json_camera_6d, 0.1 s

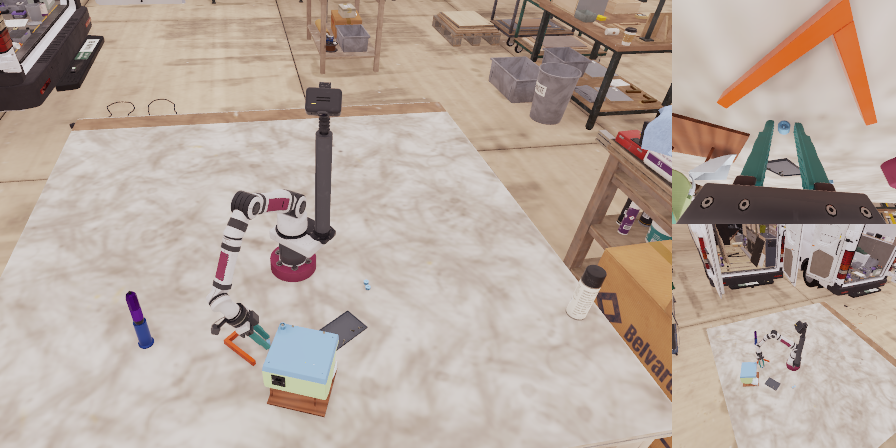R -221 368 1564, 47 63 62, -17 -63 76, 29. Camera 1292, 3 -78 -63
{"arm": {"position": [-0.221, 0.368, 1.564], "rotation": [-0.868, 0.461, 0.183, -0.173, -0.627, 0.759], "gripper": 0.029}}

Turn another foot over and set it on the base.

{"arm": {"position": [-0.221, 0.371, 1.567], "rotation": [-0.869, 0.461, 0.183, -0.173, -0.627, 0.760], "gripper": 0.029}}
